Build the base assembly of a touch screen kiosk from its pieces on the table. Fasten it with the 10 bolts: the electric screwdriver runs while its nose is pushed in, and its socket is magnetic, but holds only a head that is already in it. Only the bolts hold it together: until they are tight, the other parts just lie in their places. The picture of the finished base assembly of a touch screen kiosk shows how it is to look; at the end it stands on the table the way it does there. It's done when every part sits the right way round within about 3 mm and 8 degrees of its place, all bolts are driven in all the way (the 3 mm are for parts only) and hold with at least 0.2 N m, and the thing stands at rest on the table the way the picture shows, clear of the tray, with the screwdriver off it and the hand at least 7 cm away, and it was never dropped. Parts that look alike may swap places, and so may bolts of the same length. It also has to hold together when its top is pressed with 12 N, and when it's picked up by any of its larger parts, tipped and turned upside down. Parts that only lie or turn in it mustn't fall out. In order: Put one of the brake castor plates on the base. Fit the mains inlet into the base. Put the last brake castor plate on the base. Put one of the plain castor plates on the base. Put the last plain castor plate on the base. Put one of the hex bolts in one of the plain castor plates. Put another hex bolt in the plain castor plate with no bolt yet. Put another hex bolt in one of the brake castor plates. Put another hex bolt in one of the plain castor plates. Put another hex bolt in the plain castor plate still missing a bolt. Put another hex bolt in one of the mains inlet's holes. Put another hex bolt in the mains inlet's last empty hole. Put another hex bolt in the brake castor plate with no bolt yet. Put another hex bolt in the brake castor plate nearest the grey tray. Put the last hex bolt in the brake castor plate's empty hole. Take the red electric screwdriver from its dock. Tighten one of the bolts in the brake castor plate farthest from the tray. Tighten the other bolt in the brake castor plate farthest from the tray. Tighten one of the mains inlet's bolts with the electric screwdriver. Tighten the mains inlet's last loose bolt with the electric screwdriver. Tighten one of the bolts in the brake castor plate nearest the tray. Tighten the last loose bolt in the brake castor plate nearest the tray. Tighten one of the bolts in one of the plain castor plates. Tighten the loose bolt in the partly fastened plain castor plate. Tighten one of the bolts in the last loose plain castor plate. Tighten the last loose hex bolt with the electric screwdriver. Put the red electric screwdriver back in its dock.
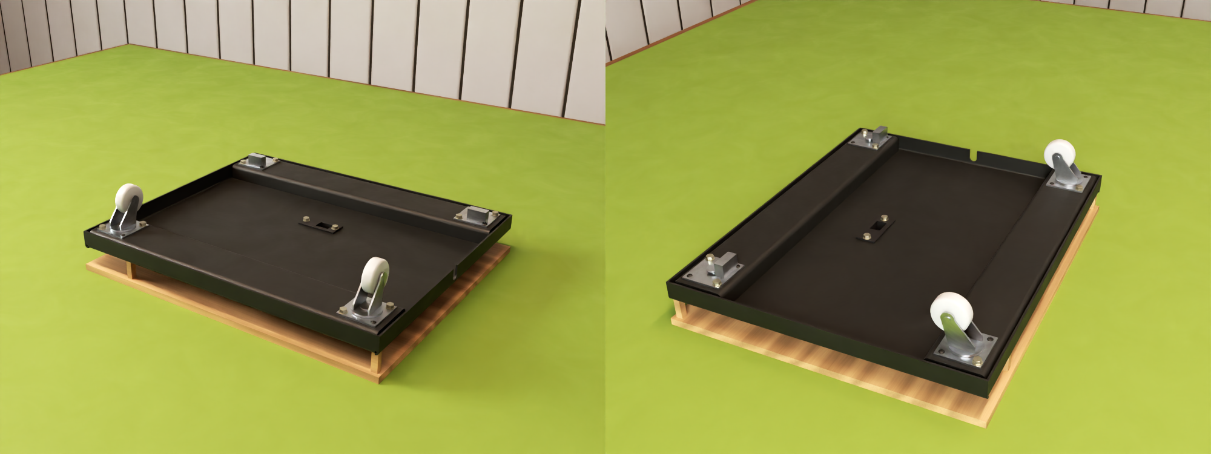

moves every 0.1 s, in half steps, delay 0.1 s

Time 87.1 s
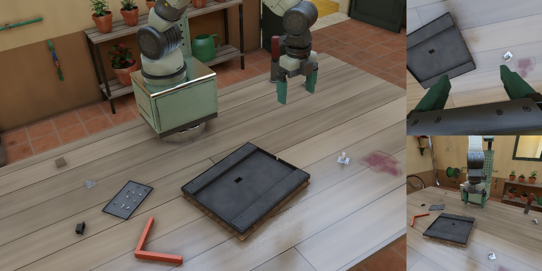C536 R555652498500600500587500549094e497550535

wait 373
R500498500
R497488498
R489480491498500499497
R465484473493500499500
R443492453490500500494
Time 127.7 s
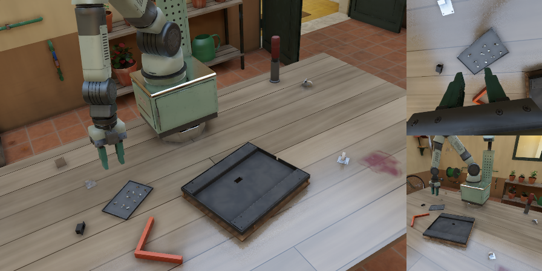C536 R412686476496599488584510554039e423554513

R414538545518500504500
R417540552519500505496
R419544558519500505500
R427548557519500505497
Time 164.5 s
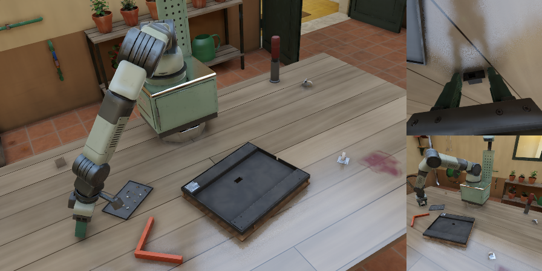C536 R392717443465593499501499400050e453599475

hold
hold
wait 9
R500500500500498500460
R500500500500498500460
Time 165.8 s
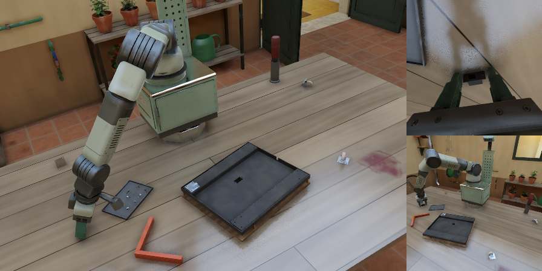C536 R392718443465593499502499400049e453599475

R500500500500500500460
R500500500500500500490
R500500500500500500490
R500500500500500500490
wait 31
R500494500
R500484500
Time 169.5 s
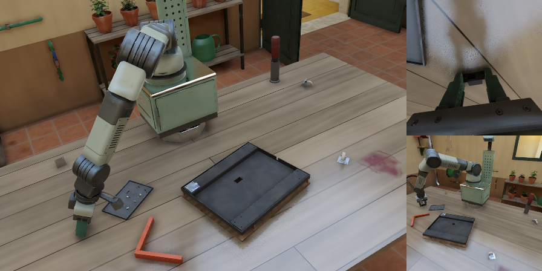C536 R392717443465593499502499400040e453599475

R494474511502506494500
R487462533505518481500
R477462556507528468500
R474472566508536461500
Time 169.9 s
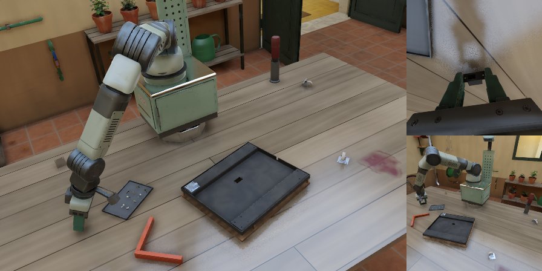C536 R390711447473596503494501400040e444591479

R473484570504538455500
R479492565496538454500
R483496560486536453500
R489500553479534453500
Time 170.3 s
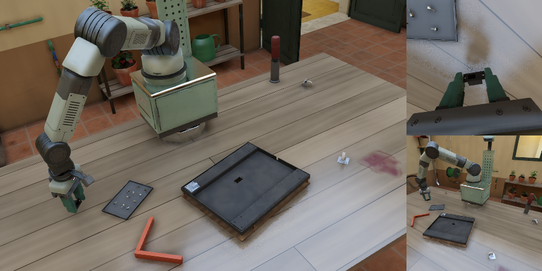C536 R386708461506600506469507405040e419584488

R488500544475532455500e375492575
R489500540470530457500
R490502535466530456500
R492504529465526457500
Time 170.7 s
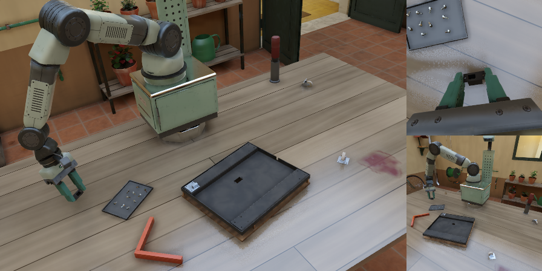C536 R383708471536592482449503414040e394585505

R492504527464524459500
R492502527461522459500
R492504527460522456500
R492506524463518456500
